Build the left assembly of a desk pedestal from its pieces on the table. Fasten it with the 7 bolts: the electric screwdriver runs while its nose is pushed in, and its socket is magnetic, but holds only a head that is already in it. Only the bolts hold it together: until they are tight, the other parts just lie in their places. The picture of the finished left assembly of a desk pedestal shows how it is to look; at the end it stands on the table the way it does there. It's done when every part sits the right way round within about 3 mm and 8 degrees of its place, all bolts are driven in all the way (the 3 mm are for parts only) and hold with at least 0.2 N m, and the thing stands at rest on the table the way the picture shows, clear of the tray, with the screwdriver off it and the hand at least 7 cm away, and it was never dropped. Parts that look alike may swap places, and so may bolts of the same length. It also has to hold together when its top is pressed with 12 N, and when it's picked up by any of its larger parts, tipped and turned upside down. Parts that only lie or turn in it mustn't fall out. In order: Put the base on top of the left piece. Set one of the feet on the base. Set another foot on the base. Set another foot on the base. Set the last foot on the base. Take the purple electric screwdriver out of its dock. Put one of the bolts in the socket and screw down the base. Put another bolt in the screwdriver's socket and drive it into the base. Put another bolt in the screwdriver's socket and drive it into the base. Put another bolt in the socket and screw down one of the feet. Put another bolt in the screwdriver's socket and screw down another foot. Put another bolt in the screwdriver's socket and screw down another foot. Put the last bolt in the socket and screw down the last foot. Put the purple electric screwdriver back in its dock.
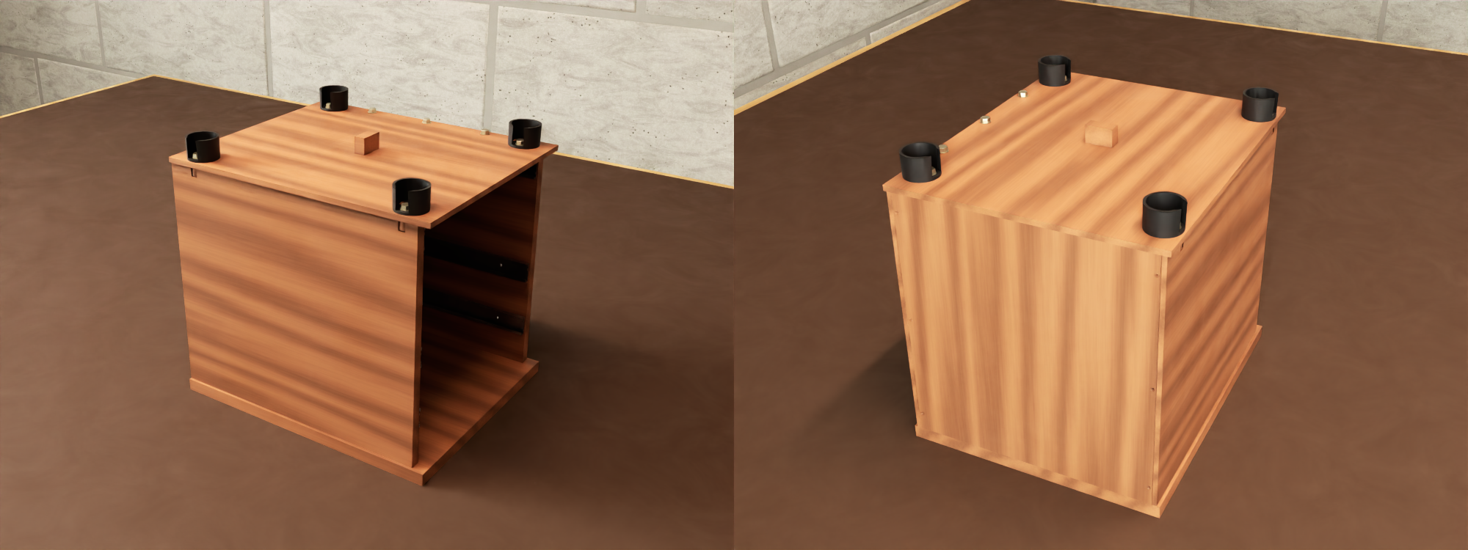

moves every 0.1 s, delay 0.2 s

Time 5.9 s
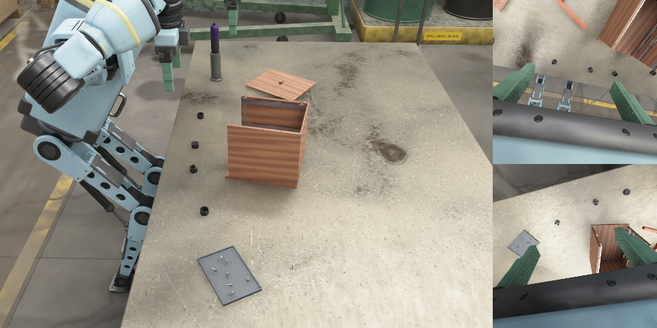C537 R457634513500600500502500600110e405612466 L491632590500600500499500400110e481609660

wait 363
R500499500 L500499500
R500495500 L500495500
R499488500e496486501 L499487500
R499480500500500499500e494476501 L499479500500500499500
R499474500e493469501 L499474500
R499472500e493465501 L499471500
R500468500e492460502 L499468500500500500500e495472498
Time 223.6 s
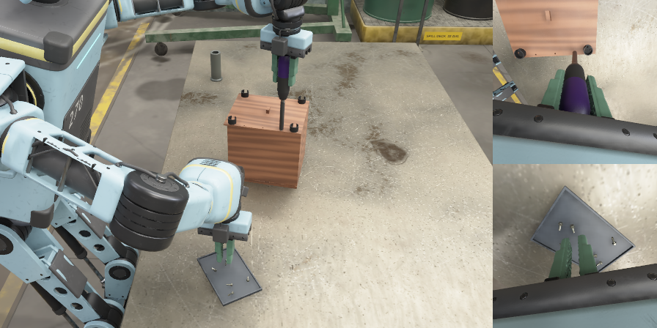C537 R488713442498599490598500479011e465622384 L523639518500600500588499452030e475602576

L501506500
hold
hold
L500506500
hold
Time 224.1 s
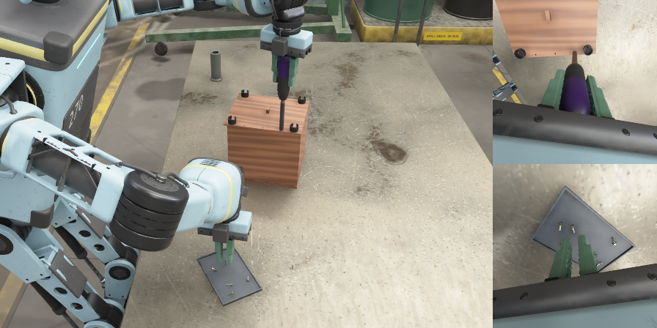C537 R488713442498599490598500479011e465622384 L523640518500600500588500452030e475603576

R500502501500501500500
R501505501500502500500
R501506501 L501506500
R501506500500501500500
R501506500
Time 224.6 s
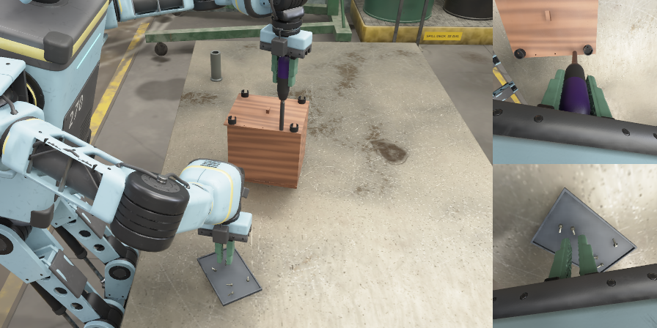C537 R488715442498599490598500478011e465623385 L523640518501600500588499452030e475603576

R500505500
R500505500e501499502 L500506500
R500505500
R501503501
R500503500 L501506500
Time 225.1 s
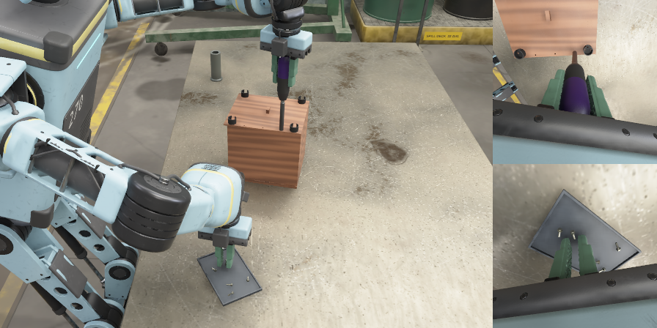C537 R488718442498599490597500477011e465624386 L523640518501600500588499452030e475603576

L501506500
R501502500
R501502500
hold
R500502500 L501506500500500500500
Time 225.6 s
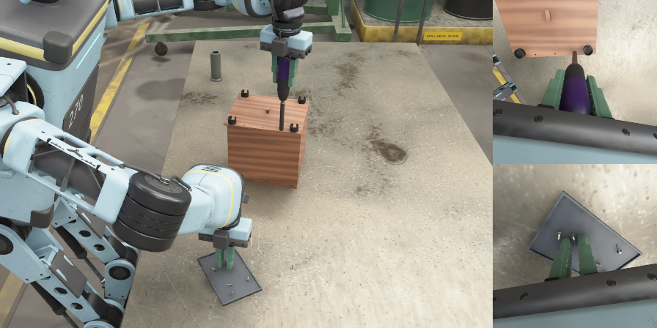C537 R488719442498599490597500477011e465624386 L523640518500600500588499452030e475603576

hold
R501500500
hold
hold
R500500500
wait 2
R501501500500500500496
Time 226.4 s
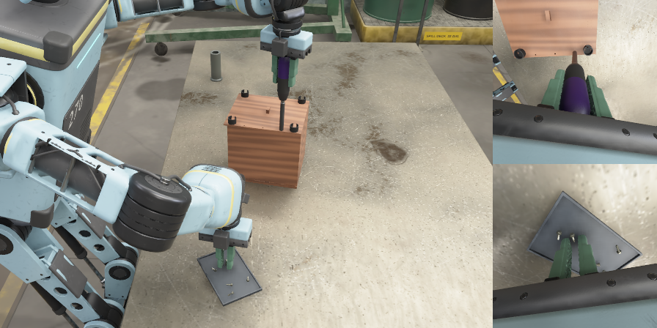C537 R488719442498599490597500477011e465624386 L523640518500600500588500452030e475603576

hold
R500501500500500500496
R500501500500500500497
hold
hold
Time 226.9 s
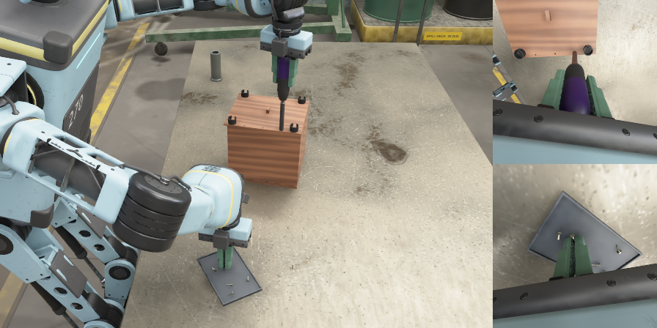C537 R488719442498599490597500477004e465624386 L523640518500600500588500452030e475603576

hold
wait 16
R501499500 L501499500e499496501
R501495500 L501480500e498480499
R500489500 L501468500e497470497
R499484500 L500473500
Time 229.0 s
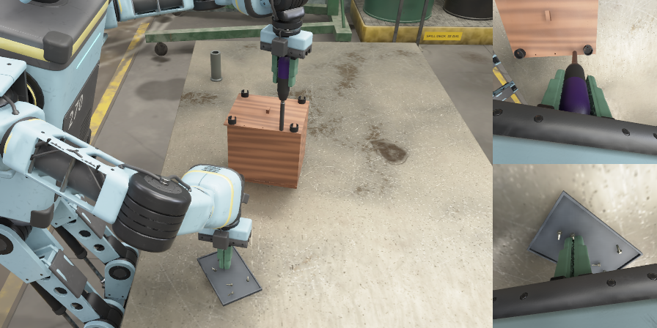C537 R488719442498599490597500477002e465624386 L523639518500600500588500452030e475602576

R499486500 L499487500e498486499
R500493500
hold
hold
hold
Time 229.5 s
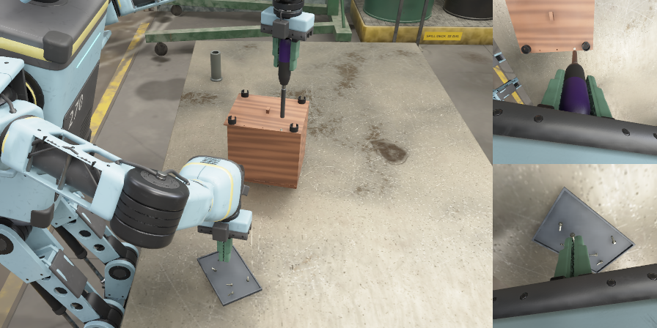C537 R488713442498599490597500477002e465621384 L523629518501600500588499452030e474592575

hold
hold
hold
hold
hold
hold
hold
hold
hold
hold
R500500500
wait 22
R500498501 L498498499500501500500
R501493504501500500500 L495495497499503500500
R504487509504500500500 L493494495498508500500
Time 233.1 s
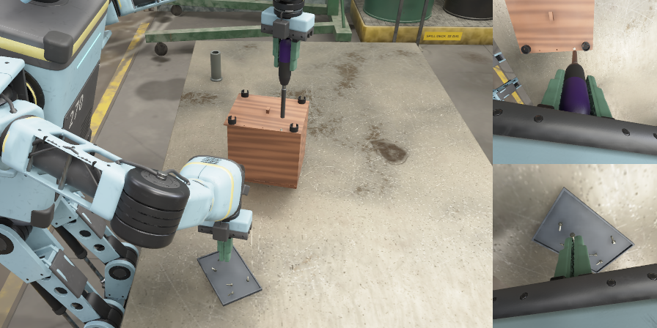C537 R488713442498599490597500477002e465621384 L523629518500600500588499452030e474592575

R507481517509499500500 L490496492496516500500
R509478524515497500500 L488499490494522499500
R510476527522495499500 L485500488493526498500
R511475530527495498500 L483500487492528498500
R512473532529495497500 L483500487492528498500
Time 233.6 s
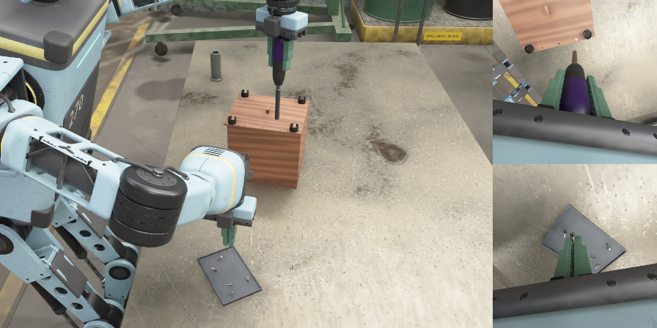C537 R491705449498600503598503480002e464618383 L519628515501600494575495434030e473593577

R512472533529495496500 L484501488493527496500
R511471533530495496500 L485503488492528495500
R510472531529495496500 L485503488492528495500
R510472529528496496500 L485504488492527494500
R510473528524497496500e495517501 L486505487493526493500
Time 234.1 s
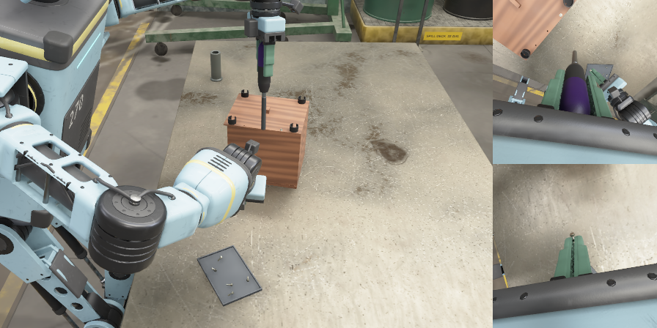C537 R497689467500585553600505492002e457623374 L510629507500598479529480407030e472598582

R509474527516498497500 L487506487493524493500
R506478524509499498500 L490506487494519494500
R503486518 L494507490497511497500
R501492510 L497505492499504499500
R500497504 L499502495
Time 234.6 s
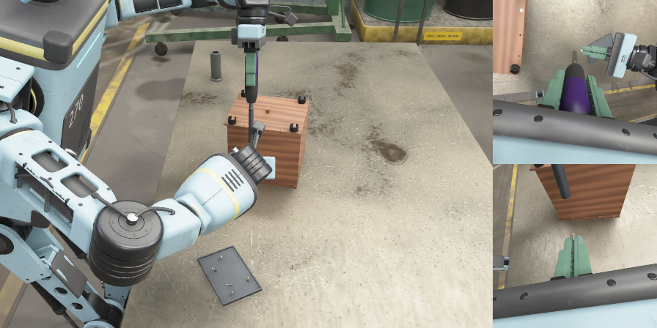C537 R502675482501560580600501499002e457630376 L503632500500594467482467407030e471605584

hold
hold
hold
hold
hold
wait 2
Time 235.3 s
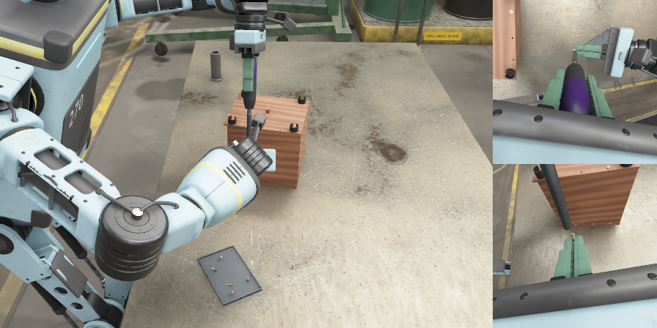C537 R502673484501560580600501498002e458629377 L502634498499594466478467408030e472606583

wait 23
L500500500
L501502500
L501504499
L500505498
R500499500 L500505498
L500504499
L500502499
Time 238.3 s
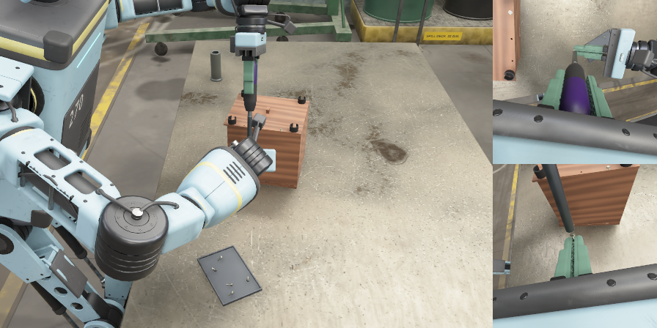C537 R502673484501560580600501498002e458629377 L502635498499594466478467408030e472607583

hold
L500500500
L500501500
L499501500
L498500500
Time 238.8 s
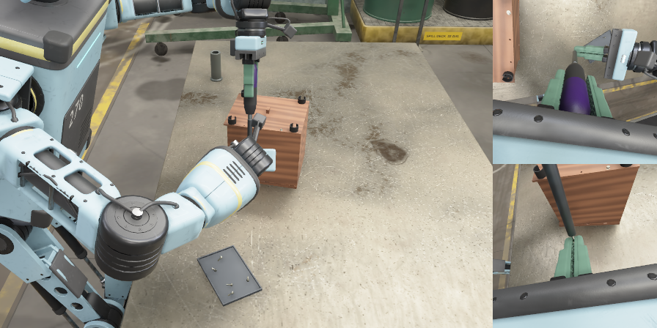C537 R502673484501560580600501498002e458629377 L502637497499594466478467408030e472607583

hold
R500499500 L499499499
L500500498500497502500
L501500499500493503500
L501500500499489505500
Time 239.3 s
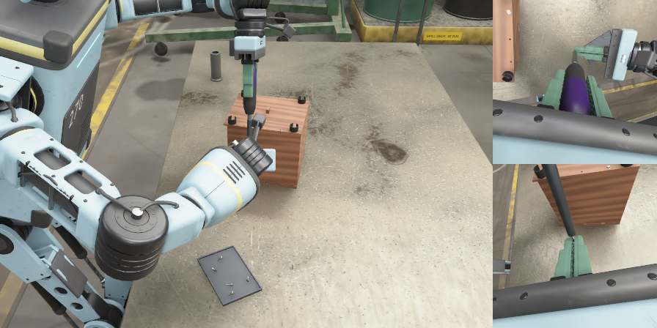C537 R502673484501560580600501498002e458629377 L502637497500594466479467408030e472607583

L500500500499485506500
L499500500500478508500
L499500499500472510500
L499500499500469512500
L500500500500467512500
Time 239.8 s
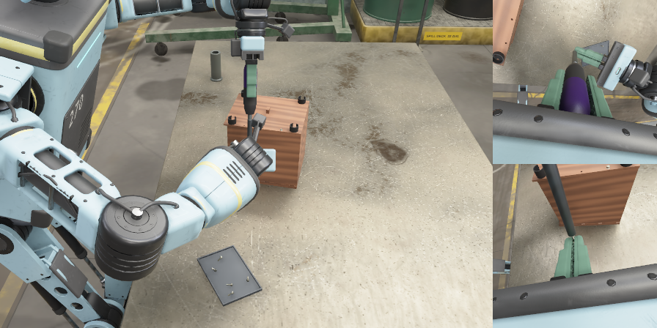C537 R502673484501560580600501498002e458629377 L502637497500594466512466407030e472607583

L500500500499466512500
L499500500499466513500
L499500499500468512500
L499499499500472510500
L500499500499482507500
